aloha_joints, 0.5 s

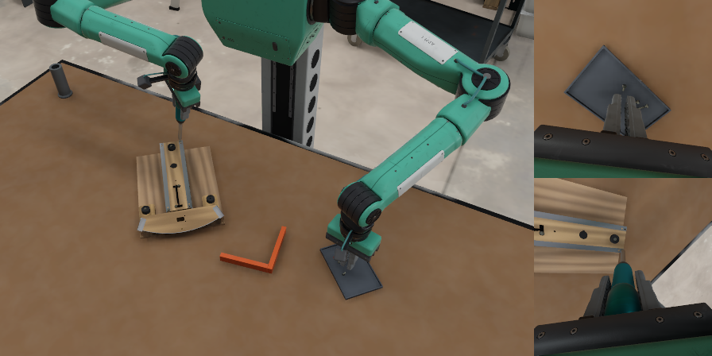R joints 96 19 -96 112 -76 101 -57, 427 -53 208, -17 -30 -94, -47 -81 34, 34. L joints 76 70 -95 95 -97 72 18, 552 481 42, 1 0 -100, -15 -99 0, 7. Torso joints 605. Base. Camera 1224 630 1034, -60 -33 -73, -47 88 0
[1.325, 1.223, -1.653, 1.663, -1.687, 1.261, 0.311, 0.06, 1.671, 0.333, -1.676, 1.951, -1.324, 1.761, -1.000, 0.31, 0.605, 0.000, 0.000, 0.000]

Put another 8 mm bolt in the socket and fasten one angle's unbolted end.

[1.310, 1.215, -1.656, 1.652, -1.693, 1.244, 0.310, 0.08, 1.672, 0.333, -1.675, 1.951, -1.322, 1.763, -1.000, 0.01, 0.605, 0.000, 0.000, 0.000]
